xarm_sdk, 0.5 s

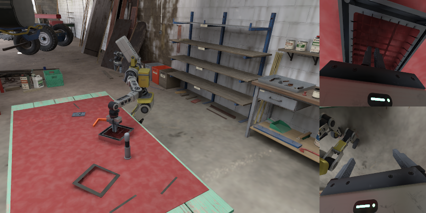R 300 -340 239, 0 0 -100, 71 -71 0, 110. L 72 743 49, 0 -1 -100, -94 35 -1, 10. Base. Camera -337 2150 894, 4 -91 -40, -100 -6 3
right.set_servo_cartesian([300.2, -339.5, 239.5, -180.0, 0.0, 45.1])
right.set_gripper_position(850)
left.set_servo_cartesian([72.3, 742.8, 49.2, -179.5, -0.4, -110.6])
left.set_gripper_position(77)
base.move(0.0, 0.0, 0.0)

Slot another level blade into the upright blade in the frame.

right.set_servo_cartesian([300.4, -339.7, 239.3, -179.9, 0.0, 45.1])
left.set_servo_cartesian([71.7, 743.7, 89.3, -179.5, -0.4, -110.6])
left.set_gripper_position(466)
base.move(-0.1, -0.1, 0.0)
